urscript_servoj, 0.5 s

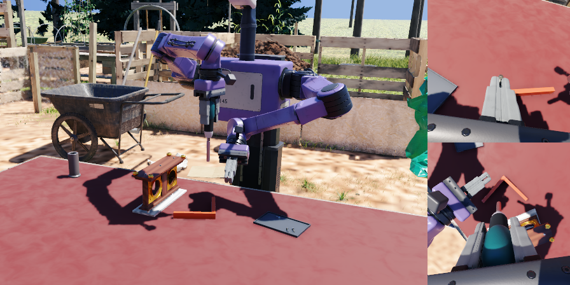R joints 118 -3 75 61 87 110 -55, 518 75 308, 0 0 -100, 98 -18 0, 35. L joints 92 39 62 128 -123 -110 -28, 501 141 124, 81 20 -55, 24 -97 -1, 2. Torso joints 718. Base. Camera 1642 650 593, -86 -43 -27, -45 89 2
servoj([2.0555, -0.0533, 1.3015, 1.0584, 1.5189, 1.9125, -0.9603]) # right
rq_move(161) # right
servoj([1.6106, 0.6760, 1.0888, 2.2321, -2.1493, -1.9264, -0.4926]) # left
rq_move(249) # left
set_torso([0.718])
set_base([0.000, 0.000, 0.0000])

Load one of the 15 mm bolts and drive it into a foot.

servoj([2.0503, -0.0501, 1.3010, 1.0667, 1.5176, 1.9051, -0.9524]) # right
rq_move(188) # right
servoj([1.4433, 0.4469, 1.0629, 2.0865, -2.3152, -2.3374, -0.1956]) # left
rq_move(243) # left
set_torso([0.721])
set_base([0.000, 0.000, 0.0001])
